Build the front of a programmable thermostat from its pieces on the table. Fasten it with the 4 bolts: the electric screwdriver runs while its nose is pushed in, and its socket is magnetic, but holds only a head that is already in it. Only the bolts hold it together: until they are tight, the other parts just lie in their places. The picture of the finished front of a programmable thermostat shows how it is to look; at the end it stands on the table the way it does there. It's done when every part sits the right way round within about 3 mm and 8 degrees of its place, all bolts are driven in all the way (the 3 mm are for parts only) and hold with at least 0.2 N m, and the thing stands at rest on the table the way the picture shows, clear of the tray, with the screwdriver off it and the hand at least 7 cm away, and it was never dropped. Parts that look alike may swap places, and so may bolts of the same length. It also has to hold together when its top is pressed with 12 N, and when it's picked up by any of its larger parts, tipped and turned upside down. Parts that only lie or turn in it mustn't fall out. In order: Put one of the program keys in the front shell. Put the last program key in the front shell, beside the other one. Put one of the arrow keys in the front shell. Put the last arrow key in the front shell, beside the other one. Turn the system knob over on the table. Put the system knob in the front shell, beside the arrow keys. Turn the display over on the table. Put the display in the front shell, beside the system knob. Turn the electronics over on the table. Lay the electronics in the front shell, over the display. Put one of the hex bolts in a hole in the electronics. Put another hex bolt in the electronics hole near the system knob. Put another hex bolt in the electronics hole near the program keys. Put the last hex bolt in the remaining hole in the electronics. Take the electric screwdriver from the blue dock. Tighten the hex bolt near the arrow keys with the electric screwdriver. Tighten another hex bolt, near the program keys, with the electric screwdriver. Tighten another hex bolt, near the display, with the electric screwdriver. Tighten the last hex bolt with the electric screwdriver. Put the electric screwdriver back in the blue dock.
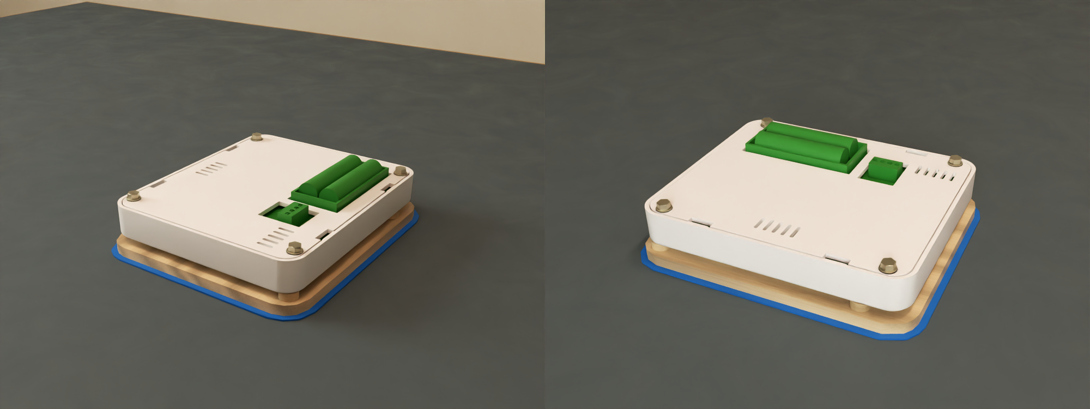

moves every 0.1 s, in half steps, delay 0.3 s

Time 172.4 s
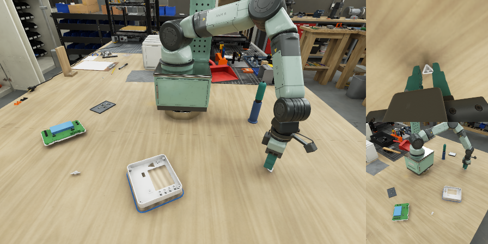C534 R581627372500600500555500583022e567510427

R499520502500500500504
R500512500500500500506
hold
R500502500500500500496
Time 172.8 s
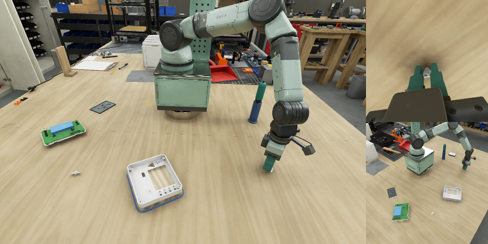C534 R581631372500600501555500583015e567512426

hold
R500502500500500500497
hold
hold
